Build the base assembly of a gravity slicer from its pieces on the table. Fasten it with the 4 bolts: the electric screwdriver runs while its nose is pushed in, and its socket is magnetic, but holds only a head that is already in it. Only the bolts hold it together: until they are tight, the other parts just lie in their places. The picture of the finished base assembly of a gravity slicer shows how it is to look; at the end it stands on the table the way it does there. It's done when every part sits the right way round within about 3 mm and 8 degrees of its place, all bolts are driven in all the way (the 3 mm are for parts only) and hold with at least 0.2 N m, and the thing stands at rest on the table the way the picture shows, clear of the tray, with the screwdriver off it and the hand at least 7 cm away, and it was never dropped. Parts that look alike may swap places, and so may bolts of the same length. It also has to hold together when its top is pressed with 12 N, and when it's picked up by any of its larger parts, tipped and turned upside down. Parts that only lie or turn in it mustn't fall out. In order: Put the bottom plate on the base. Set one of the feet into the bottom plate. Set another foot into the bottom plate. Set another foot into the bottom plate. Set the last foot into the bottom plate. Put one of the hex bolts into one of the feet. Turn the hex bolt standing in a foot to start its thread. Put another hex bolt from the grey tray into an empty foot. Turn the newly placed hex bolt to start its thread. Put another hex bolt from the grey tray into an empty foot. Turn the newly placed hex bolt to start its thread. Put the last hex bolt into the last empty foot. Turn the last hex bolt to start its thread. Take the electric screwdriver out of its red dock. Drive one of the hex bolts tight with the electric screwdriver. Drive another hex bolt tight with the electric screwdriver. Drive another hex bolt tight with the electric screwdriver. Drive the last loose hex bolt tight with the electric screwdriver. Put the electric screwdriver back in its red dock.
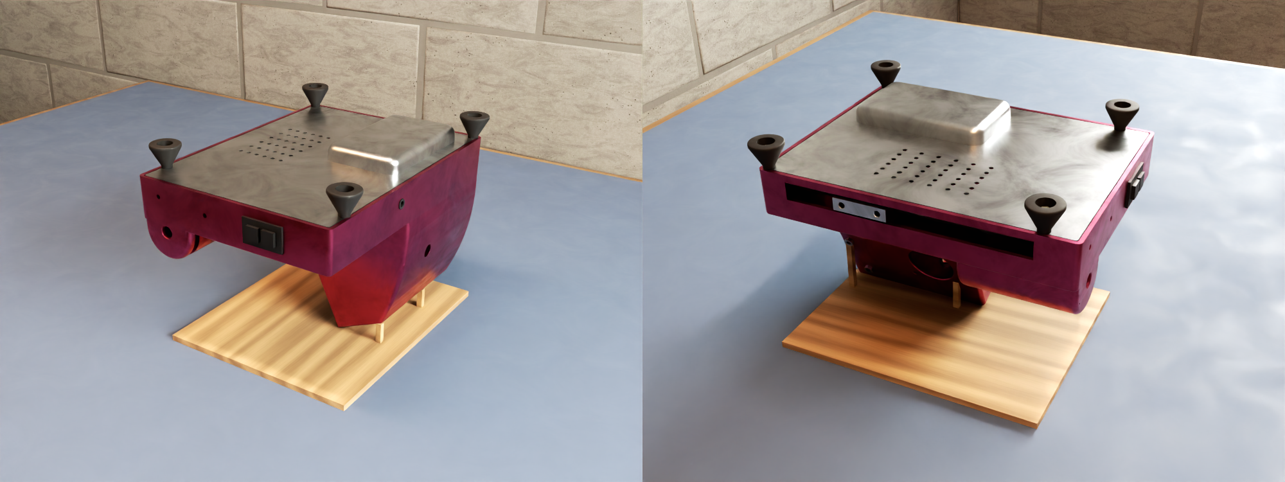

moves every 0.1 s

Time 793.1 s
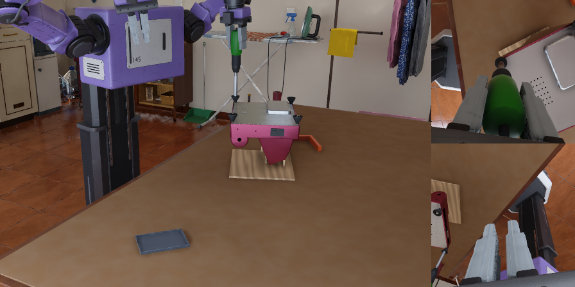C520 R458540544506595529405515473013e378517546 L521558654509599510574500433037e532504730

L500504500
hold
L500504500
hold
hold
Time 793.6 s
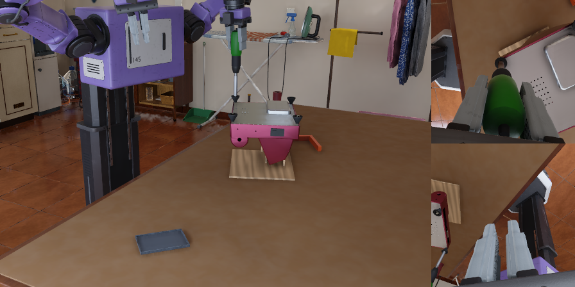C520 R458540544506595529405515473013e378517546 L521558654510599510574500433037e532504730

L501504500
hold
hold
L500504500
hold
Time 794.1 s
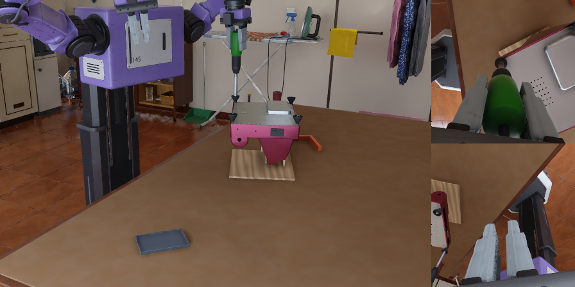C520 R458540544506595529405515473013e378517546 L521558654509599510574500433037e532504730

hold
hold
L500504500
hold
L500504500
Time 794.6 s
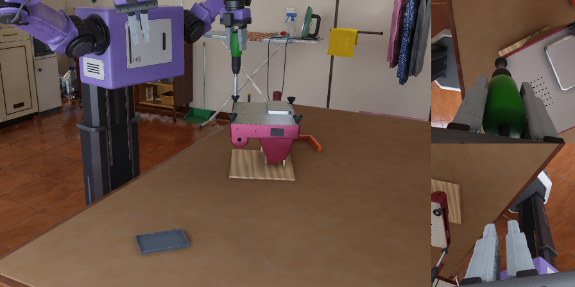C520 R458540544506595529405515473013e378517546 L521559654509599510575500433037e532504730

L500504500
hold
L500504500
hold
hold
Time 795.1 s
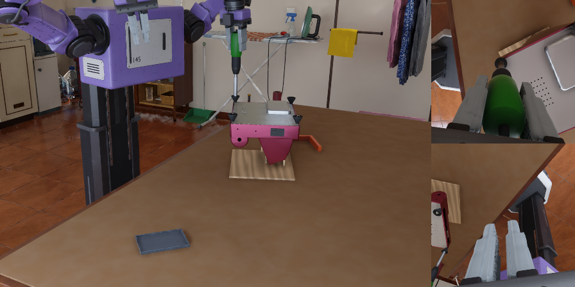C520 R458540544506595529405515473013e378517546 L521559654509599510575500433037e532504730

hold
hold
hold
hold
hold
